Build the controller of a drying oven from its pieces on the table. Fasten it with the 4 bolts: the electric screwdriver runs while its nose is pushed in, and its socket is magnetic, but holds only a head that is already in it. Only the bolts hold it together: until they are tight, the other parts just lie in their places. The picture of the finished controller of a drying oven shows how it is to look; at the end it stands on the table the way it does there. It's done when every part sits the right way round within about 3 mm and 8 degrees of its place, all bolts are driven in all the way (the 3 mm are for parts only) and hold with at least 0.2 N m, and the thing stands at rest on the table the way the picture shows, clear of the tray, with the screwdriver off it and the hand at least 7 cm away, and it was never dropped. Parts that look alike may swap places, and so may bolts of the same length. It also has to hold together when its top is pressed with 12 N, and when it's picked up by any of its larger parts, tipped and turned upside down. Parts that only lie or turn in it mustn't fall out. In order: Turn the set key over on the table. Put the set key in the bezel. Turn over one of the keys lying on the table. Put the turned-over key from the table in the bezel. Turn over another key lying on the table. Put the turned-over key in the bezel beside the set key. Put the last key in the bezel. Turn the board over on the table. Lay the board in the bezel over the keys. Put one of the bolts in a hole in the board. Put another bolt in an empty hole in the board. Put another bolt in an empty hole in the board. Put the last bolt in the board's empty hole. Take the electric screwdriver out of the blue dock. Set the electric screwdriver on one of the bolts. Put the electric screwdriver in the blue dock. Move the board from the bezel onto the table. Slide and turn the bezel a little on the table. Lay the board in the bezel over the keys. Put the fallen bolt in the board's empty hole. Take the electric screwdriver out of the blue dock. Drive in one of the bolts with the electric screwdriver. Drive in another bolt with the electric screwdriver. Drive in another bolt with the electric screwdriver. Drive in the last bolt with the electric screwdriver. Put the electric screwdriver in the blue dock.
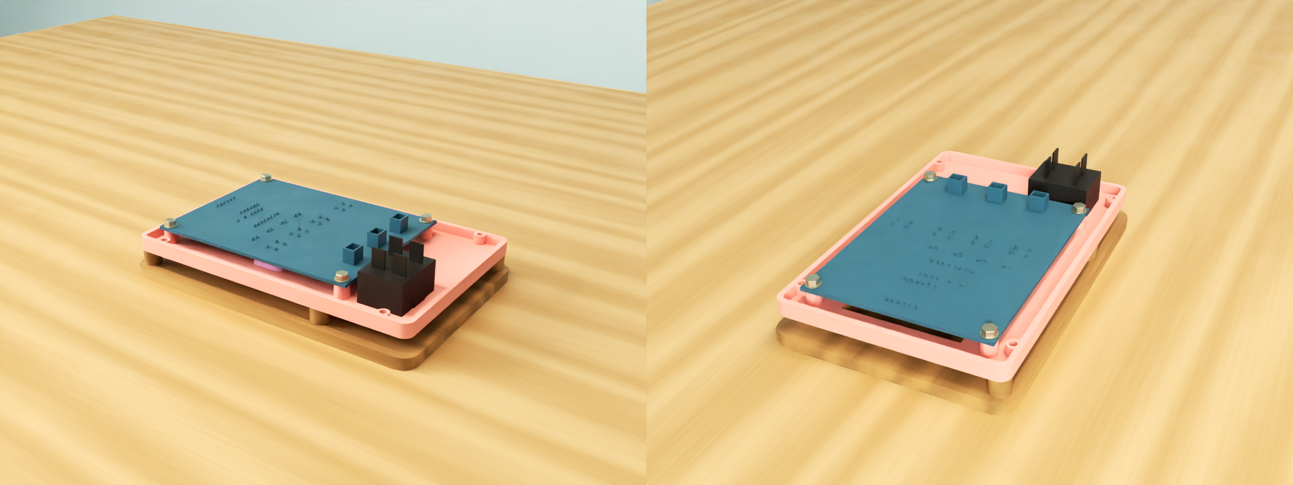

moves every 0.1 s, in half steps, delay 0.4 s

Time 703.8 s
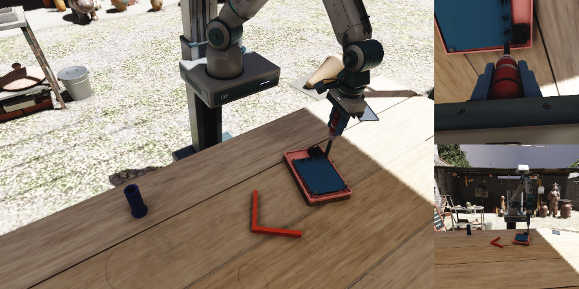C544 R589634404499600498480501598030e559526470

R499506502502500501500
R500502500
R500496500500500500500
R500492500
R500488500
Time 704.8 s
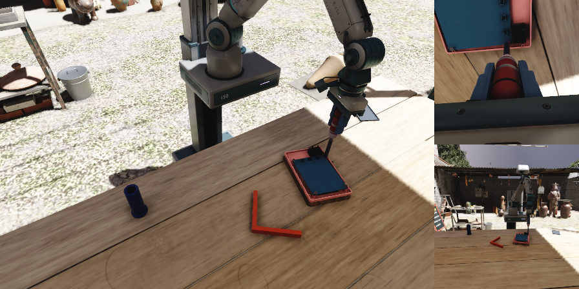C544 R589632405499600499480501598030e558525471

hold
hold
hold
hold
hold
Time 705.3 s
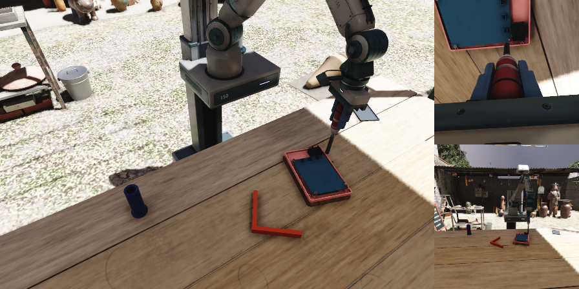C544 R589628405499600499480501598030e557523472

hold
R498498499
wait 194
R500496500
R500490500
R499482502
R496470500
R486460496498498499500
R467458490498494499500
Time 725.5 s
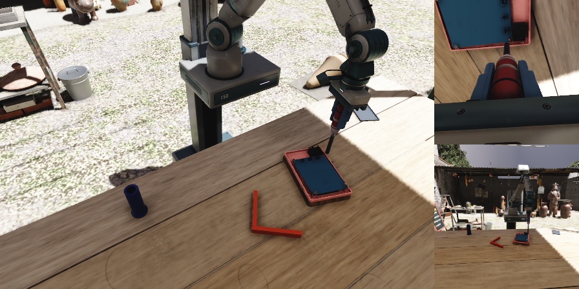C544 R589628404499600499480501598030e556523472

R445464484500490500500
R425476478502484501500
R412486472502482501500
R405488468500480500500
R401488468499480502500
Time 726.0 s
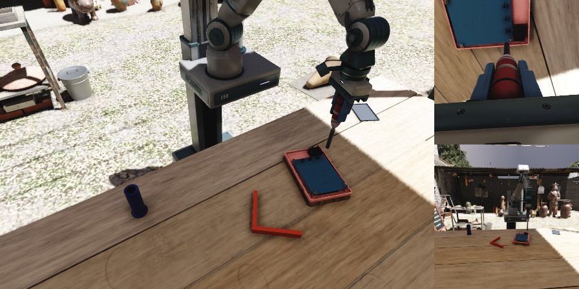C544 R584619403500600498477502597030e550519474

R399486467499480502500
R400488470500480500500
R400486470500480500500
R400486470499480502500
R401488471499480502500
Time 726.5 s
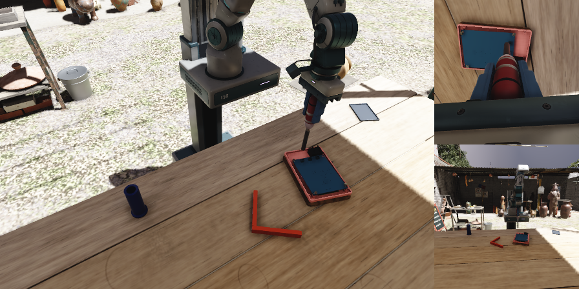C544 R563616396499600498462502593030e541516471

R401490471499480502500
R401492471500480500500
R399492471500480500500
R397490470501480503500
R398486469499480502500
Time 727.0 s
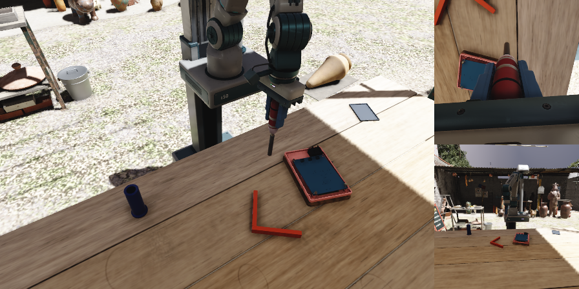C544 R533613387499600498444501583030e529514466

R402488469499480502500
R402488469500480500500
R402490469500480500500
R401490468499480502500
R401492471499480502500
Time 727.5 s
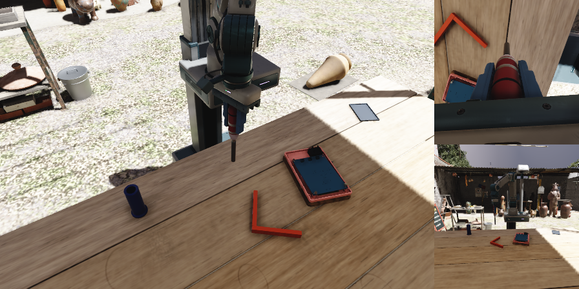C544 R506610379499600497429501571030e520516459

R404492470499480502500
R403492467500480500500
R402490469500480500500
R401490471497480501500
R403490472497480501500
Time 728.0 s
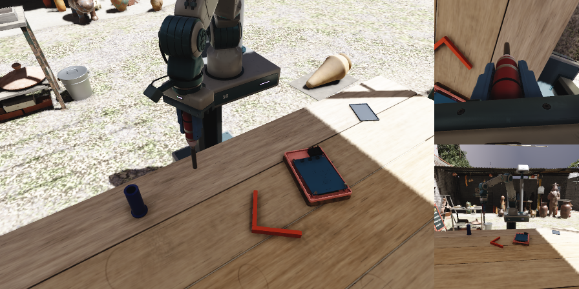C544 R479608371498600497417500556030e509522449

R409496473499482502500
R419506476500484500500
R441518482500488500500
R461528487499492502500
R483538493
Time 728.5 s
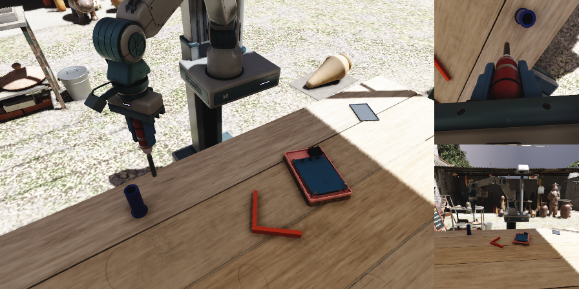C544 R453606362499600497408500540030e494532440

R496546500
R499552502
R500552500
R500554500
R500556500
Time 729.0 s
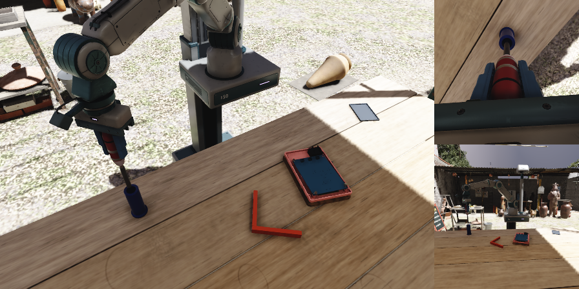C544 R441613359498600497405500532030e487539435

R499558502
R499552502
R501544503
R502534501
R502526501
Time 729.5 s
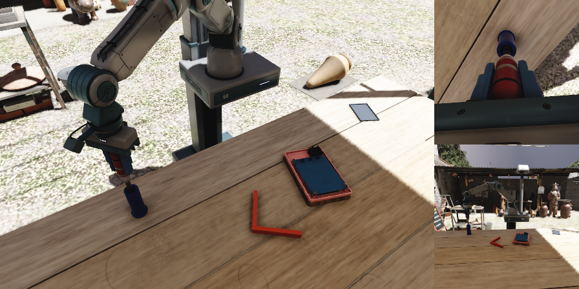C544 R441628359498600497405499532030e486543432

R501518503
R501508503
R500502500
hold
hold
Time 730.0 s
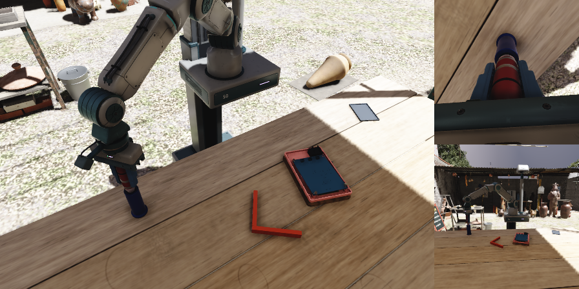C544 R441638359498600497405499532030e486546430

hold
R502500501500500500514
hold
hold
hold
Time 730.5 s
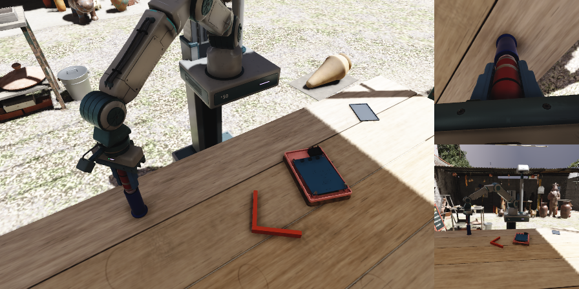C544 R441640359498600497405499532030e486546430

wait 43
R500496500
R500488500
R498474499
R499456502
R501438503
R502422501
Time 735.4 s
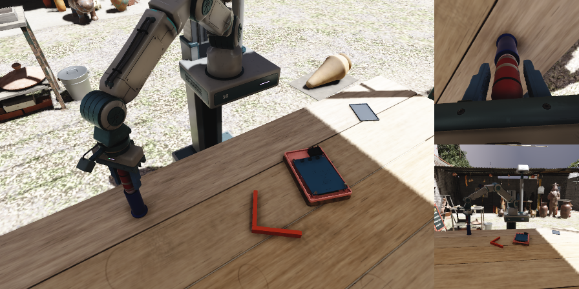C544 R442639359498600497405499532044e486546430

R503416499
R508420502501498498500
R521432508
R541454512500496500500
R562480517500492500528
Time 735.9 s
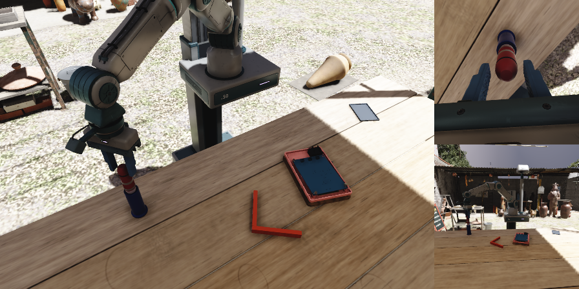C544 R442622359498600496405499533044e487540434

R581506524500490500500
R592524528500490500500e556464528
R599530529500490500500
R599528529503488499500
R594528529503488499500
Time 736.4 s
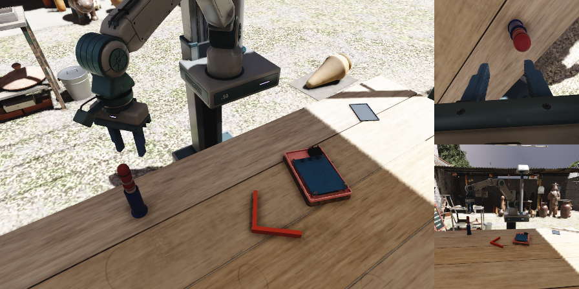C544 R452612362499600496404500528062e492533439

R595530527500488500500
R598530531500488500500
R597528533501490498500
R596528530501490498500
R597528528500488500500
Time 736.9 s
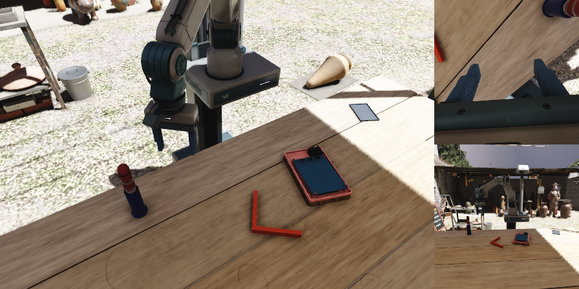C544 R480621370499600497401500517072e507523448

R597528528500488500500
R596528530500490500500
R596528530503490499500
R596524530503488499500
R597520533500488500500
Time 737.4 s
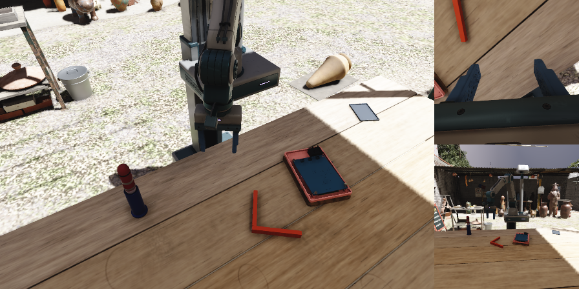C544 R506628378500600496400500506072e517520453

R598514534500488500500
R602506531500488500500
R601500529500488500500
R600500528501488498500
R597504528501488498500
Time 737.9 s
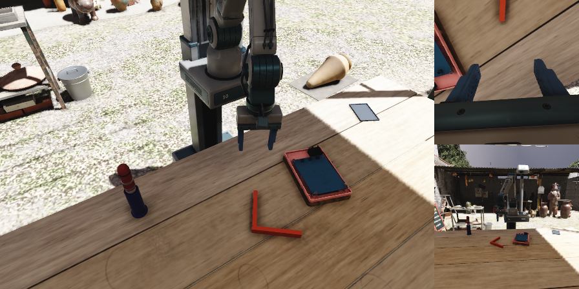C544 R530634386500600497400500497072e525519455

R594514529500490500500
R588524528500490500500
R578542524500490500500
R564556521501492498500
R548564516501494498500
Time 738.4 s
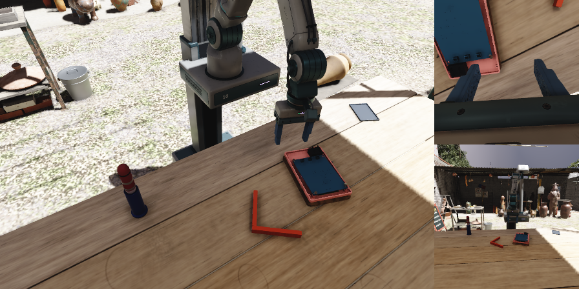C544 R559636394500600497401500485072e537520460

R533562510
R519552507500498500500
R510540503
R503526499
R501516498
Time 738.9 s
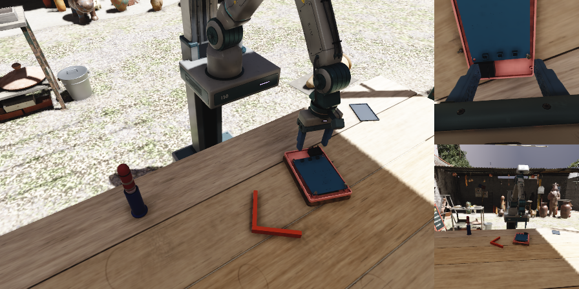C544 R575650399501600498402501479072e547528456

R501506498
R500502500
hold
hold
hold
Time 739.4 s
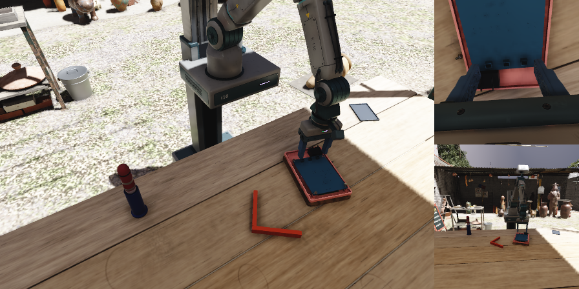C544 R576657399501600498402500479072e550531453

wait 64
R499502502
R499506502
R501512503
R502516501
R502518501
R501518498
R501516498
R500514500
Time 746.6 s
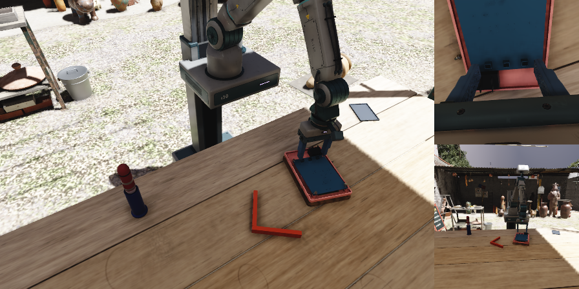C544 R576658400501600498402500479072e550533452

R499510502
hold
R500502500
R501500498500500500497
hold
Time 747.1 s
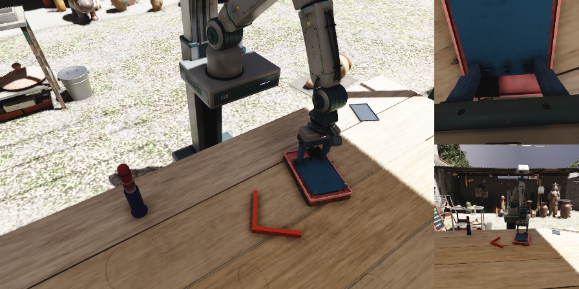C544 R576662400501600498402500479072e551535450

R500500500500500500497
hold
R500500500500500500497
hold
hold
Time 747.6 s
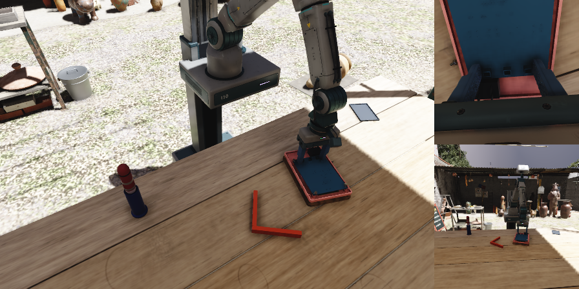C544 R576663400501600498402500479066e552535450

hold
hold
hold
hold
hold
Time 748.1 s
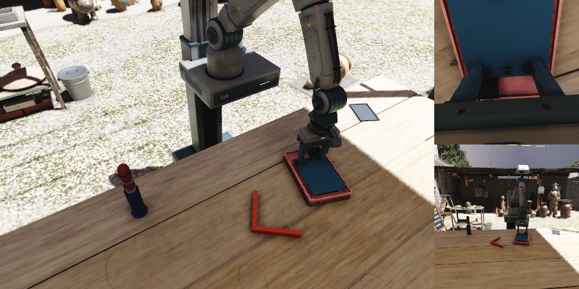C544 R576663400501600498402500479065e552535450

hold
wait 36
R500502500502500501500
R500502500502502501500
R501502498
hold
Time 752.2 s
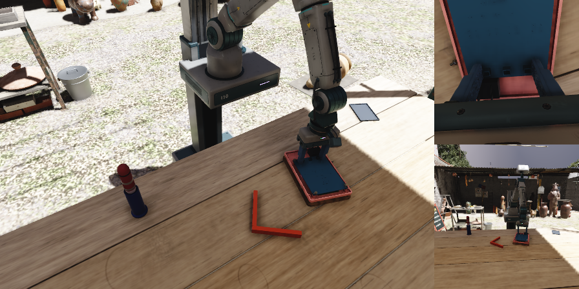C544 R576663400501600498402500479065e552535450

R501502498502500501500
hold
R498502499502502501500
R499502497503502499500
R499502497504500500500
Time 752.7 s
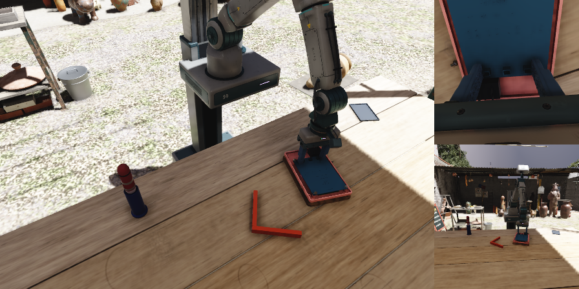C544 R576663400501600499402501479065e552536449

hold
R501502498502500501500
R501502498502500501500
R501502498503500502500
hold
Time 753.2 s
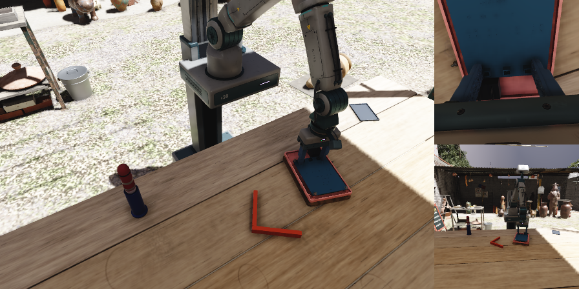C544 R576663399501600502402501480065e551536448

R501502498503500499500
hold
R501502498502500501500
R501500498
hold
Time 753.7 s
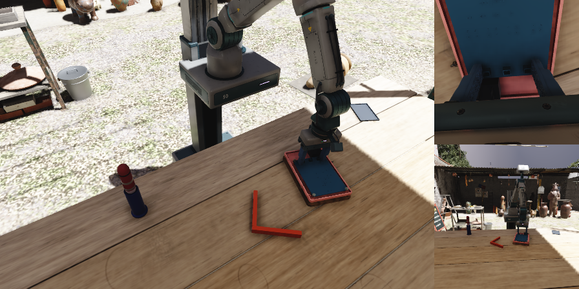C544 R576663399499600504402500480065e551537447

hold
hold
hold
hold
hold
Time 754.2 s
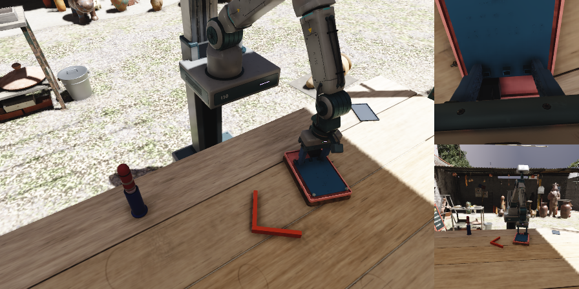C544 R577664399499600506402500480065e552538447

hold
hold
hold
hold
hold
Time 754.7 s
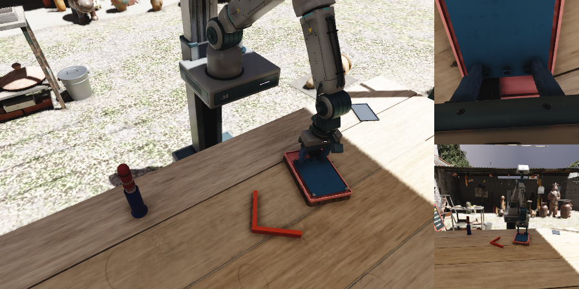C544 R577664399499600506402500480065e552538447

hold
hold
hold
hold
hold
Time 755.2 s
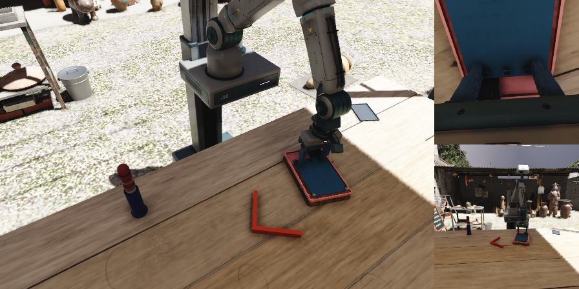C544 R577664399499600506402500480065e552538447

hold
hold
hold
hold
hold
hold
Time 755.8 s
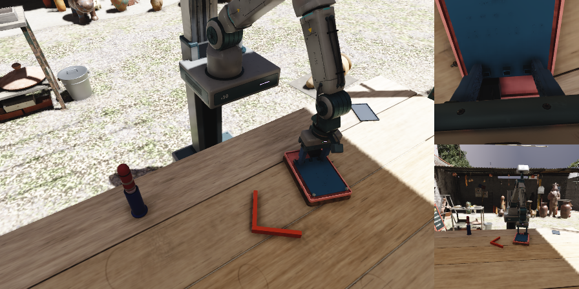C544 R577664399499600506402500480065e552538447

hold
hold
hold
hold
hold
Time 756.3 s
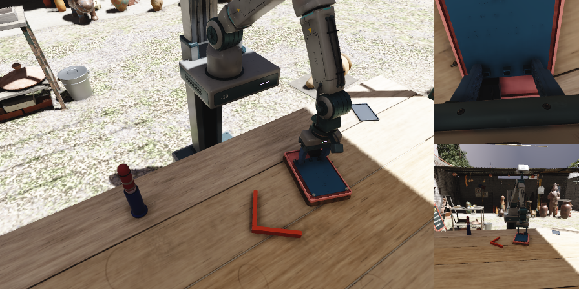C544 R577664399499600506402500480065e552538447

hold
hold
hold
hold
hold
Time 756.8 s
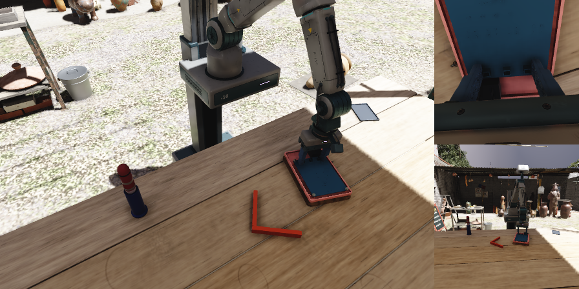C544 R577664399499600506402500480065e552538447

hold
hold
hold
hold
hold
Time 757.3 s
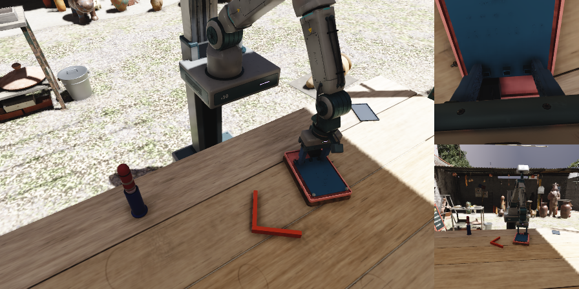C544 R577664399499600506402500480065e552538447

hold
hold
hold
hold
hold
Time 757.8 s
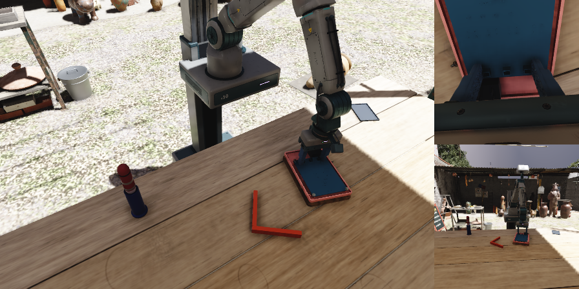C544 R577664399499600506402500480065e552538447

hold
hold
hold
hold
hold
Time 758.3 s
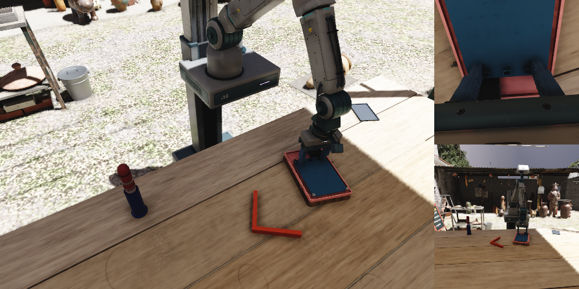C544 R577664399499600506402500480065e552538447

hold
hold
hold
hold
hold
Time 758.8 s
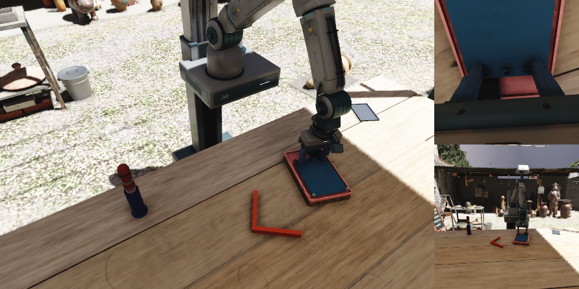C544 R577664399499600506402500480065e552538447

hold
hold
hold
hold
hold
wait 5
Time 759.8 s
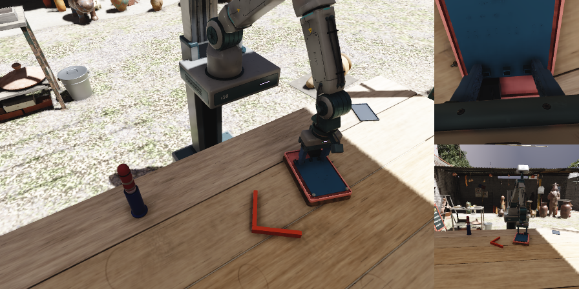C544 R577664399499600506402500480065e552538447

hold
hold
hold
hold
hold
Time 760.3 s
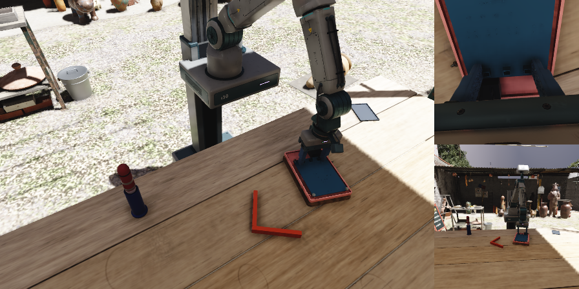C544 R577664399499600506402500480065e552538447

hold
hold
hold
hold
hold
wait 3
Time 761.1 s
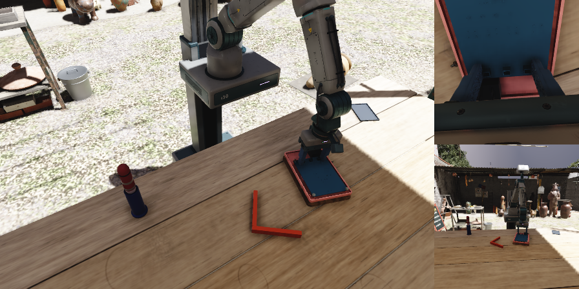C544 R577664399499600506402500480065e552538447

hold
hold
R501500498500500500506
hold
hold
R499500502
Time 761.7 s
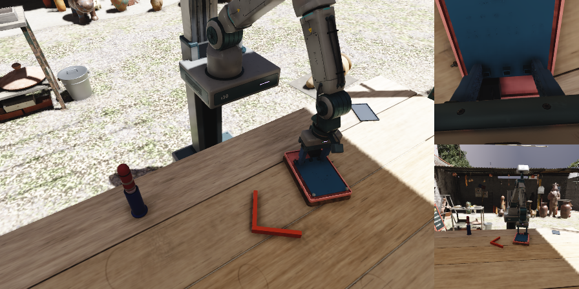C544 R577664399499600506402500480065e552538447

hold
hold
hold
hold
hold
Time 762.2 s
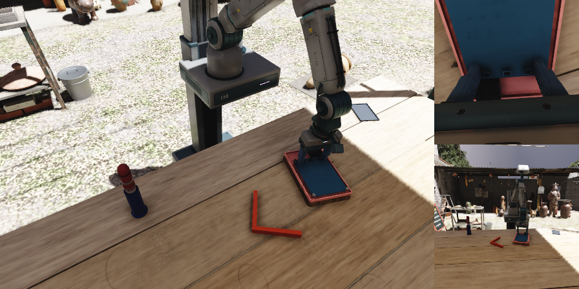C544 R577664399499600506402500480071e552538447

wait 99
R500496500
R500488500500500500460
R502476501498506499460
R507464504498514499460
R518456508498532499490
R529454510497552501490
R538464510497570501490
R546476513497580501500
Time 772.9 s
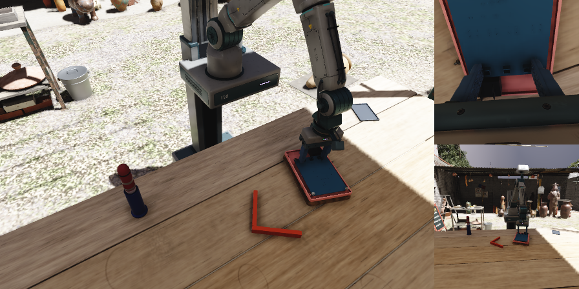C544 R577660399500600505401501483064e551536448

R548494514496586502500
R549512515496588502500
R548532514496582502500
R541544510496572502500
R531546506497556501500
